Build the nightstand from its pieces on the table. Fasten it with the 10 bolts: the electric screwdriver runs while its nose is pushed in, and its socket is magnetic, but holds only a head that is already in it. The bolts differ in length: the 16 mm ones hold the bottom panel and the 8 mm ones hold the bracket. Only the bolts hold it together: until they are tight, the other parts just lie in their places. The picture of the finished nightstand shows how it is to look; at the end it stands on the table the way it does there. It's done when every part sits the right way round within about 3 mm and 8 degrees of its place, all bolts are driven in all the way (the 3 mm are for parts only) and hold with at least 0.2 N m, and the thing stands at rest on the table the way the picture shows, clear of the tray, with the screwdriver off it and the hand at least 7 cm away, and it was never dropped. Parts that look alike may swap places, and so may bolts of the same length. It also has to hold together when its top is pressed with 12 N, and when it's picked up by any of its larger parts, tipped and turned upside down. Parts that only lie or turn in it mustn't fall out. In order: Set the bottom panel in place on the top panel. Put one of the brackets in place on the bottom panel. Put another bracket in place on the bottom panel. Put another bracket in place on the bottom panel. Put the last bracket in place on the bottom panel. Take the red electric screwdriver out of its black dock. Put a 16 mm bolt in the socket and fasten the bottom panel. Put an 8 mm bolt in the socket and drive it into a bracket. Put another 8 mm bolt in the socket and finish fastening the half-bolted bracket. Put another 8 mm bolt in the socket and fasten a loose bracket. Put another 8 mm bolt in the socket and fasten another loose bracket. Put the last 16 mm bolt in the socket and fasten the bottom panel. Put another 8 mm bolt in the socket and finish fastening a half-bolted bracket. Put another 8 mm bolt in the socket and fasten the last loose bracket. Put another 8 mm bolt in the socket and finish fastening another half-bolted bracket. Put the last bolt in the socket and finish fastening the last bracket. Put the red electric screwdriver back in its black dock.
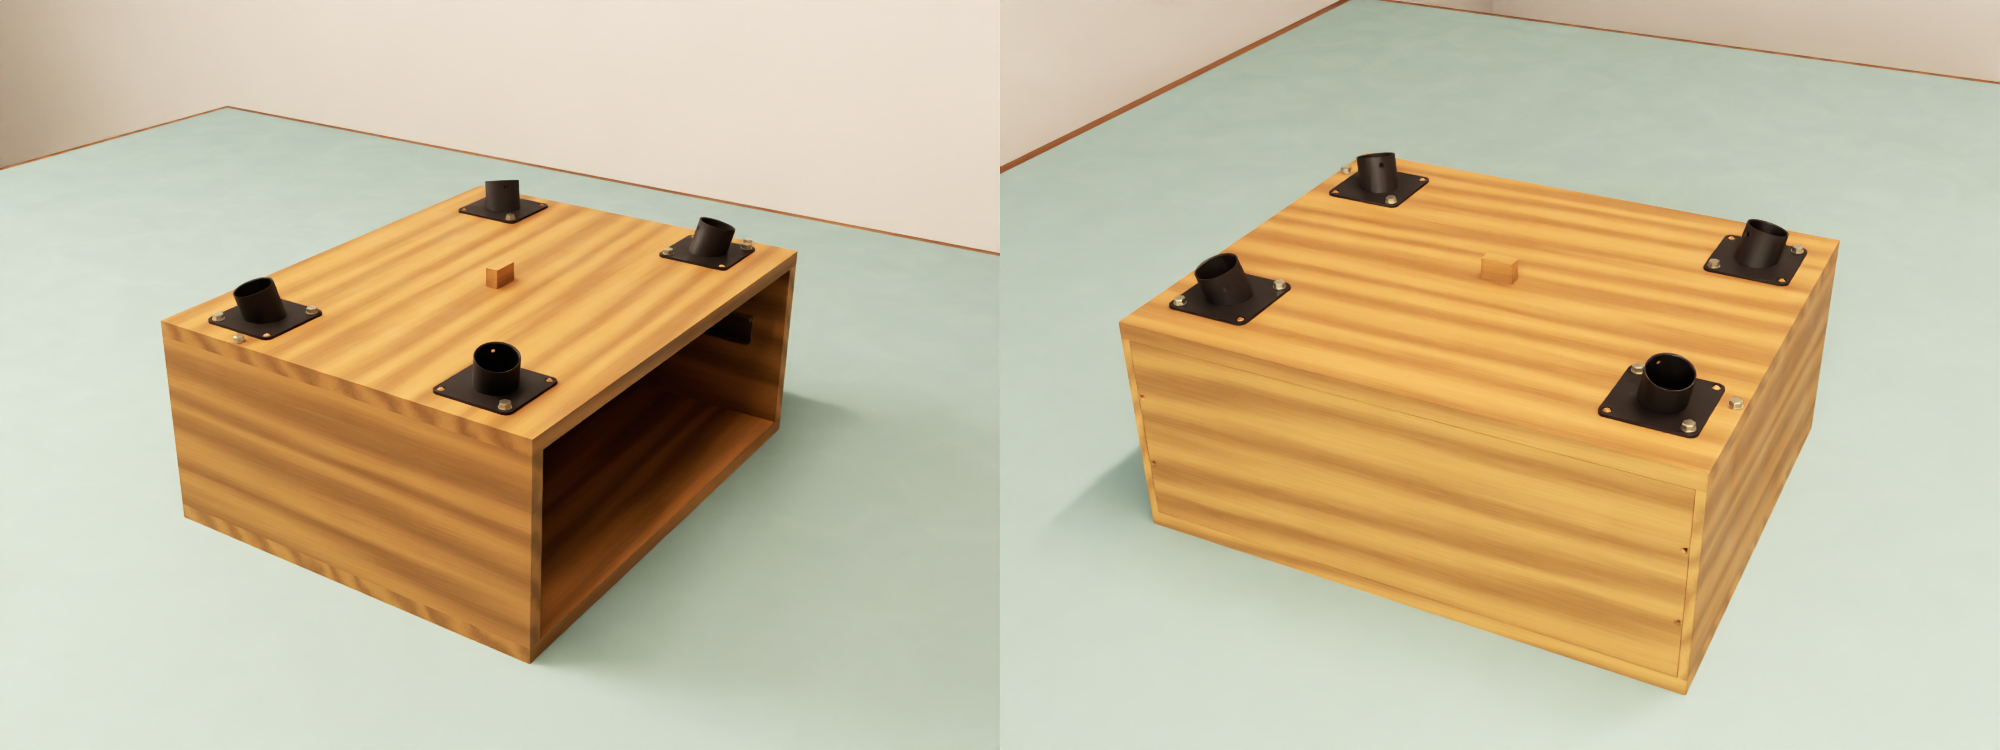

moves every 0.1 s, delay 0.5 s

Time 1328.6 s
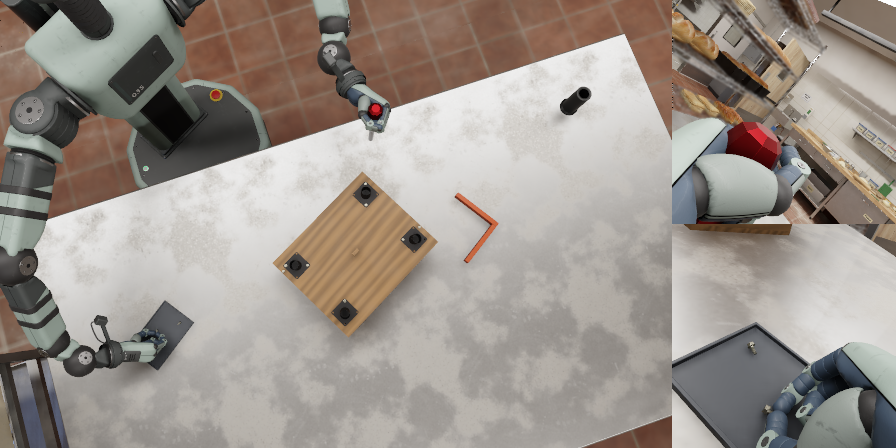C581 R388851234516587546593502463000t515533590i516544591m506537560r492533554e341769273 L522759332487491401401508512000t530445586i516471560m504472560r493475556e490736441

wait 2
Rr500501499
Lm501490489
hold
Li502491486
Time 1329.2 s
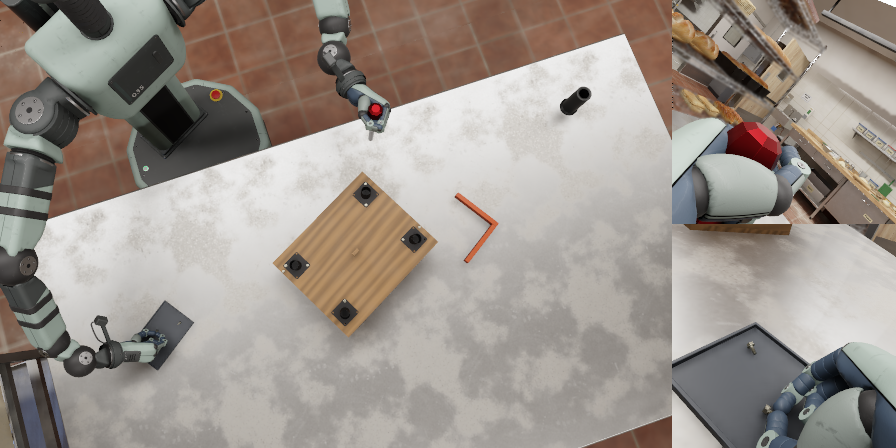C581 R388851234516587546593502463000t515533590i516545591m506537556r492534551e341769273 L521759332487491401401508512000t530445586i516471560m504472560r493475556e490736441

hold
hold
hold
Lm500490489
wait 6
Lm499490489
hold
Ri500497499 Lr499490487
hold
hold
hold
Lm500490489
hold
hold
Lm501490489
